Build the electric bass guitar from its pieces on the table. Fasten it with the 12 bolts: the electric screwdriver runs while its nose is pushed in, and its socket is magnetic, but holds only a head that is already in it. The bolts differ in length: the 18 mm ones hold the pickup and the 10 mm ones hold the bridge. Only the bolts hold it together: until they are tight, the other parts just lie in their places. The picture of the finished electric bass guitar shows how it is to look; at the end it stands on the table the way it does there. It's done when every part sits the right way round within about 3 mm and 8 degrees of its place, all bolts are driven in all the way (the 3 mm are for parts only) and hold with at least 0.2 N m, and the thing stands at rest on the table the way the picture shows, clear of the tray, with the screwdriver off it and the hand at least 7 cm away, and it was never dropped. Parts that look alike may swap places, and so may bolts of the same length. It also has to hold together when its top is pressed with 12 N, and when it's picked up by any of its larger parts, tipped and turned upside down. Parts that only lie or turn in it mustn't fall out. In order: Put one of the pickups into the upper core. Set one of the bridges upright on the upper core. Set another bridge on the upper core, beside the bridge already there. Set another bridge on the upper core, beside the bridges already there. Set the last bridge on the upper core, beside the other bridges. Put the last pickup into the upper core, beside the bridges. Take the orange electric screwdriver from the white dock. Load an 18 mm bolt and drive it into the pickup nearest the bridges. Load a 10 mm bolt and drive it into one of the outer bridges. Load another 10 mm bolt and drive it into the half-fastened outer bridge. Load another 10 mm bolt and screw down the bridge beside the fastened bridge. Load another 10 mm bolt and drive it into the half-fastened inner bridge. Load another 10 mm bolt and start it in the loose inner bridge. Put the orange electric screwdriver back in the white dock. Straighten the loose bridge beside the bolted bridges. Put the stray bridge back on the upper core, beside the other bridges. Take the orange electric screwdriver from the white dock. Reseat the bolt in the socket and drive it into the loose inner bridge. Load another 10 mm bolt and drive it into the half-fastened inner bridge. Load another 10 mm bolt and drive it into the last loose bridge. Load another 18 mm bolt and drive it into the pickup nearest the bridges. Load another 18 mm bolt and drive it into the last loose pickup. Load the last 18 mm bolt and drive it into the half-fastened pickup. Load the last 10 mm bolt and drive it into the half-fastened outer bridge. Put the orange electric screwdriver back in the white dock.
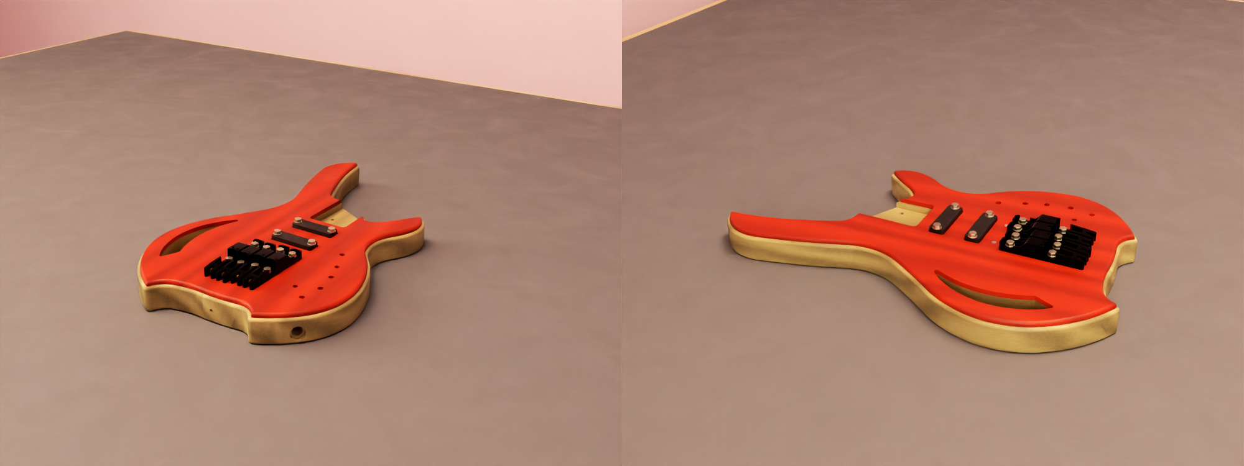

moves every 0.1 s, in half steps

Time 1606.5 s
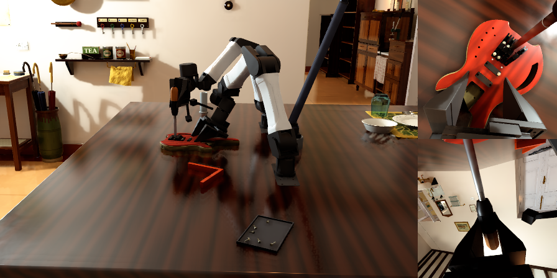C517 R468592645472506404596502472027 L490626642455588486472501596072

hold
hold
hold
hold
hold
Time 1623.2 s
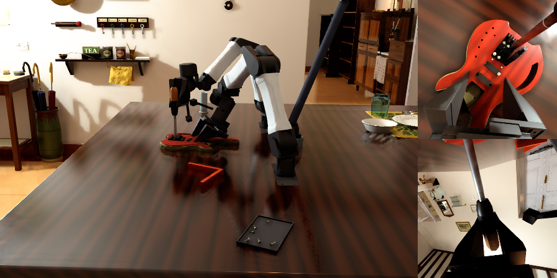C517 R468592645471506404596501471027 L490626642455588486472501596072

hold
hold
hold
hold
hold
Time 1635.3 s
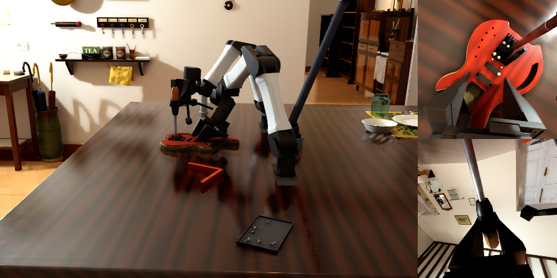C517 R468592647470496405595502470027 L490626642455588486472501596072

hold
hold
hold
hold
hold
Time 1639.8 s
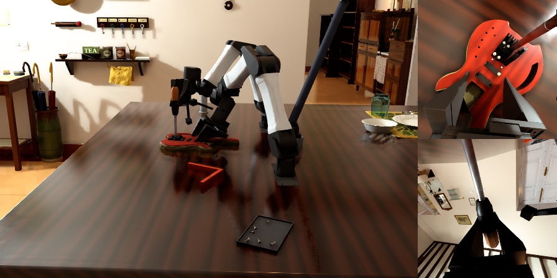C517 R468591647470495405595502470027 L490626642455588486472501596072

hold
hold
hold
hold
hold
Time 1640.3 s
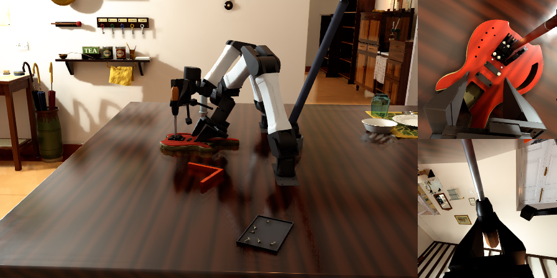C517 R468591647470495405595502470027 L490626642455588486472501596072

hold
hold
hold
hold
hold
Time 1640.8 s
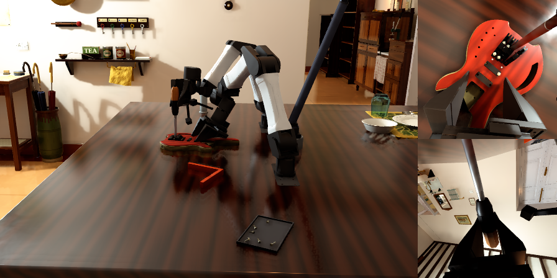C517 R468591647470495405595502470027 L490626642455588486472501596072

hold
hold
hold
hold
hold
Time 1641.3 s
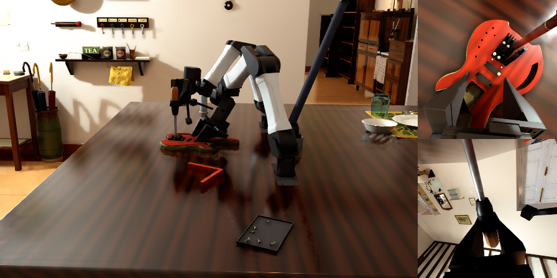C517 R468591647470495405595502470027 L490626642455588486472501596072

hold
hold
hold
hold
hold
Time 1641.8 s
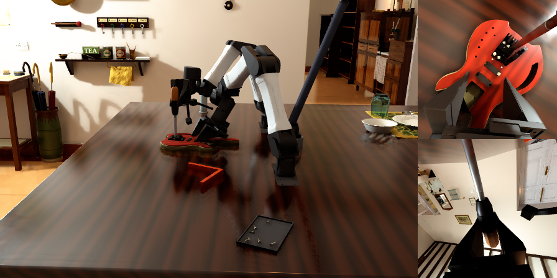C517 R468591647470495405595501470027 L490626642455588486472501596072

hold
hold
hold
hold
hold
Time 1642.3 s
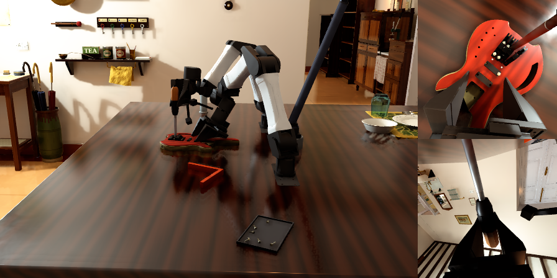C517 R468591647470495405595502470027 L490626642455588486472501596072

hold
hold
hold
hold
hold
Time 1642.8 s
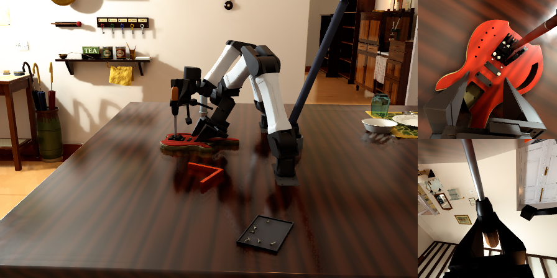C517 R468591647470495405595502470027 L490626642455588486472501596072

hold
hold
hold
hold
hold
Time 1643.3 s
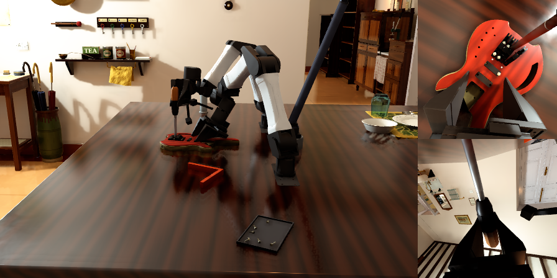C517 R468591647470495405595502470027 L490626642455588486472501596072

hold
hold
hold
hold
hold
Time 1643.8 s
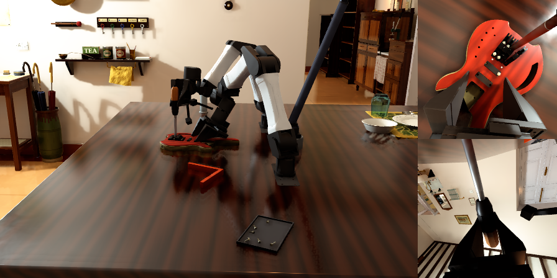C517 R468591647470495405595502470027 L490626642455588486472501596072

hold
hold
hold
hold
hold
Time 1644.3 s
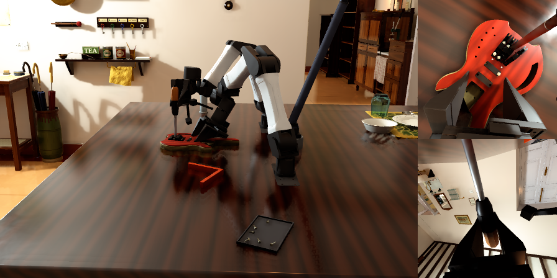C517 R468591647470495405595502470027 L490626642455588486472501596072

hold
hold
hold
hold
hold
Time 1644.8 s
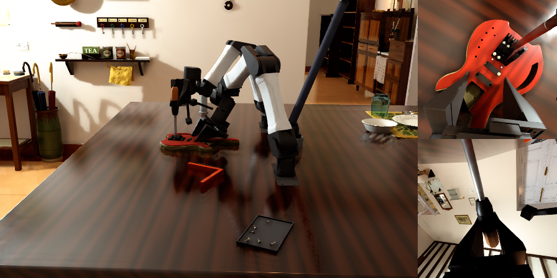C517 R468591647470495405595502470027 L490626642455588486472501596072

hold
hold
hold
hold
hold
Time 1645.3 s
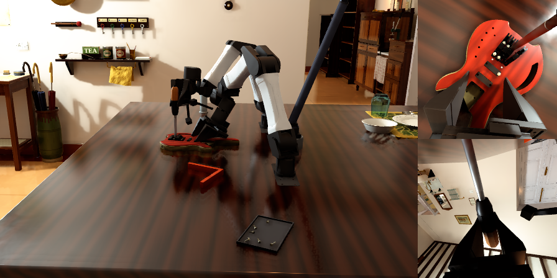C517 R468591647470495405595502470027 L490626642455588486472501596072

hold
hold
hold
hold
hold
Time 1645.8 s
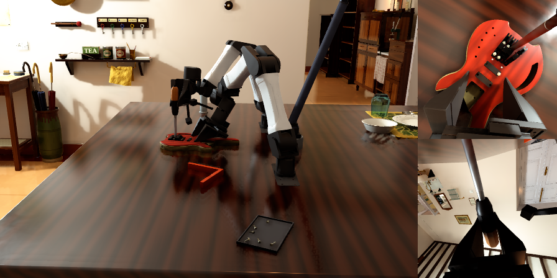C517 R468591647470495405595502470027 L490626642455588486472501596072

hold
hold
hold
hold
hold
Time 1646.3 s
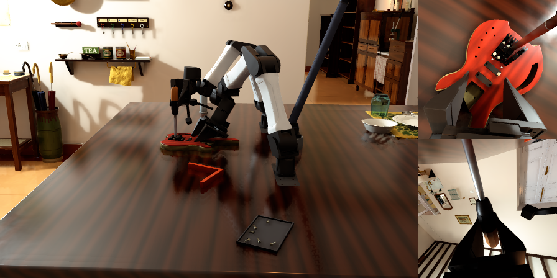C517 R468591647470495405595501470027 L490626642455588486472501596072

hold
hold
hold
hold
hold
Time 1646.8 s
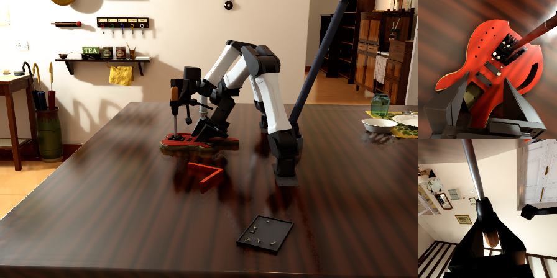C517 R468591647470495405595501470027 L490626642455588486472501596072

hold
hold
hold
hold
hold
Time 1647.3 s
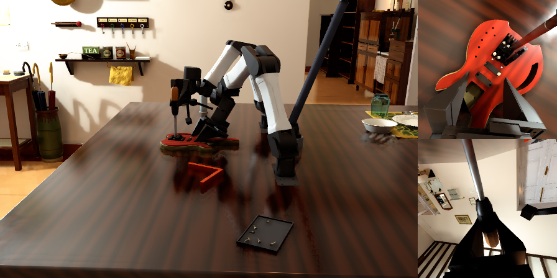C517 R468591647470495405595502470026 L490626642455588486472501596072

hold
hold
hold
hold
hold
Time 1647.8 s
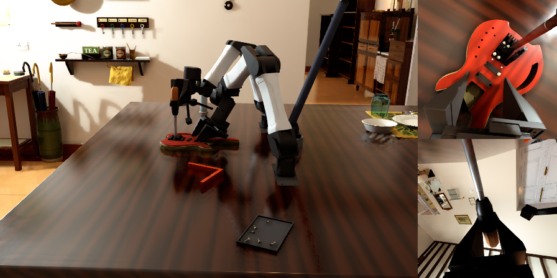C517 R468591647470495405595502470027 L490626642455588486472501596072

hold
hold
hold
hold
hold
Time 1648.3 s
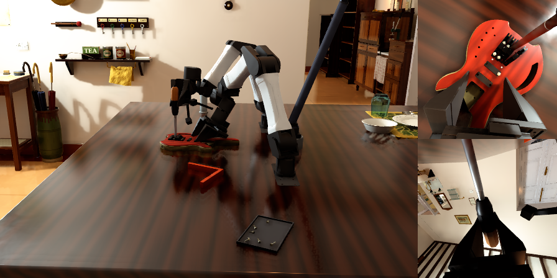C517 R468591647470495405595502470027 L490626642455588486472501596072

hold
hold
hold
hold
hold
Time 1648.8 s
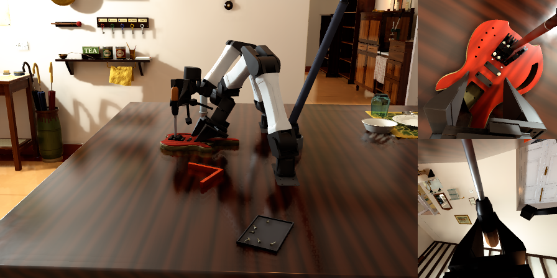C517 R468591647470495405595502470027 L490626642455588486472501596072

hold
hold
hold
hold
hold
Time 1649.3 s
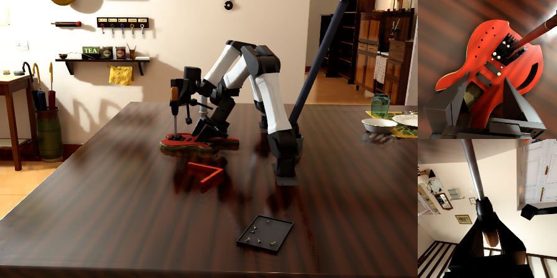C517 R468591647470495405595501470027 L490626642455588486472501596072

hold
hold
hold
hold
hold
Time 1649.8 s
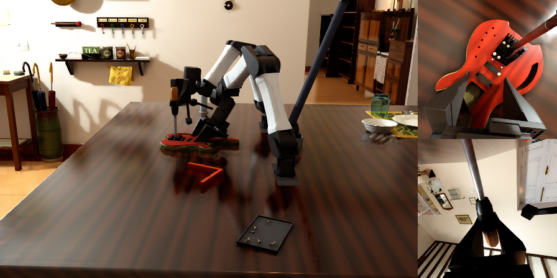C517 R468591647470495405595501470027 L490626642455588486472501596072

hold
hold
hold
hold
hold
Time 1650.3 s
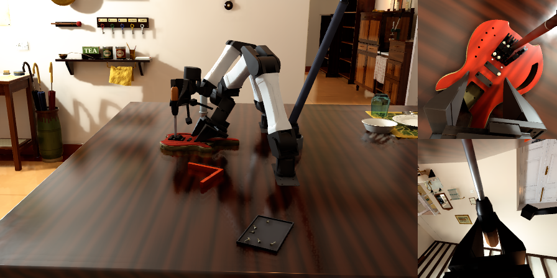C517 R468591647470495405595501470027 L490626642455588486472501596072

hold
hold
hold
hold
hold
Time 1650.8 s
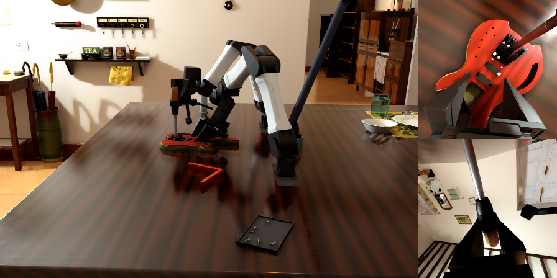C517 R468591647470495405595502470027 L490626642455588486472501596072

hold
hold
hold
hold
hold
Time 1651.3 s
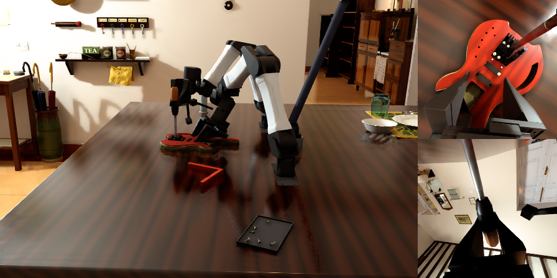C517 R468591647470495405595502470027 L490626642455588486472501596072

hold
hold
hold
hold
hold
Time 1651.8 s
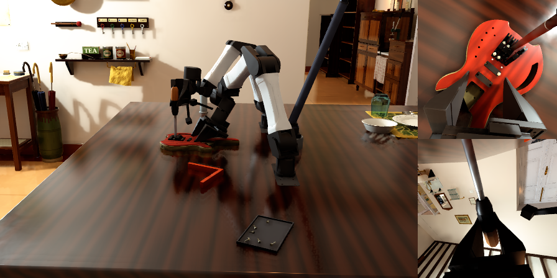C517 R468591647470495405595502470027 L490626642455588486472501596072

hold
hold
hold
hold
hold
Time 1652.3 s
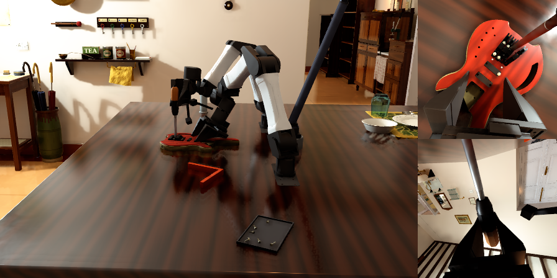C517 R468591647470495405595502470027 L490626642455588486472501596072

hold
hold
hold
hold
hold
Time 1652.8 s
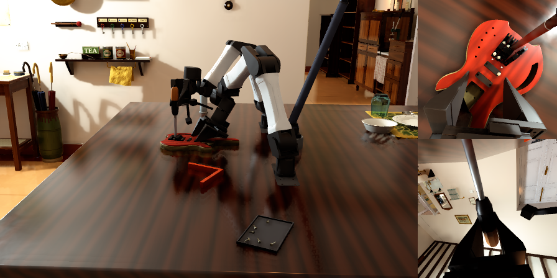C517 R468591647470495405595502470027 L490626642455588486472501596072

hold
hold
hold
hold
hold
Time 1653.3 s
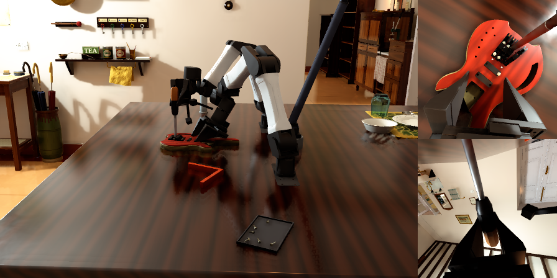C517 R468591647470495405595501470027 L490626642455588486472501596072

hold
hold
hold
hold
hold
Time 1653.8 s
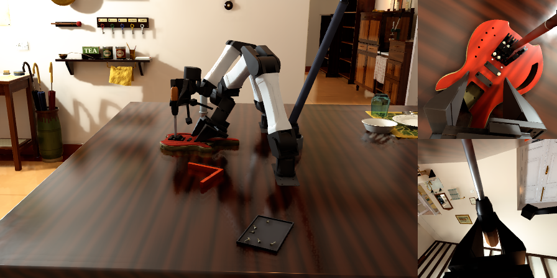C517 R468591647470495405595501470027 L490626642455588486472501596072

hold
hold
hold
hold
hold
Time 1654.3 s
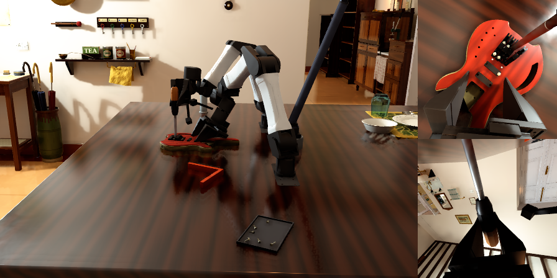C517 R468591647470495405595501470027 L490626642455588486472501596072

hold
hold
hold
hold
hold
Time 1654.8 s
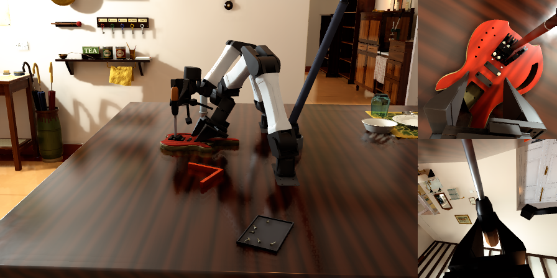C517 R468591647470495405595502470027 L490626642455588486472501596072

hold
hold
hold
hold
hold
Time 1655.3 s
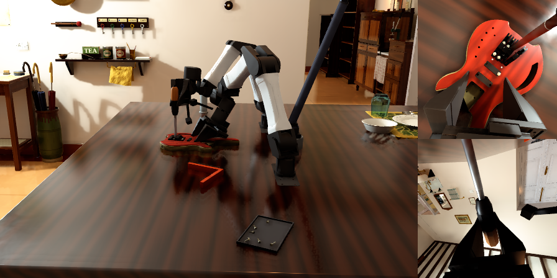C517 R468591647470495405595502470027 L490626642455588486472501596072

hold
hold
hold
hold
hold
